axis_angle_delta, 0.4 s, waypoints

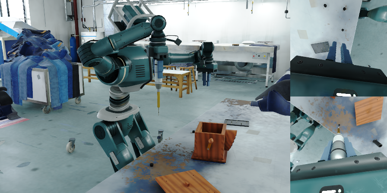R 401 -340 411, 0 0 -100, 77 -64 0, 32. L 400 220 272, 0 0 -100, -99 17 0, 14. Base. Camera 1021 -1420 623, -52 82 -24, 85 53 -2

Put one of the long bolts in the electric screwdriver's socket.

right position: 0.0 0.0 0.1; rotation: 0.72 -0.56 0.42 0.1; gripper: 0.0
left position: 0.0 0.0 0.0
base: -0.1 -4.8 0.0
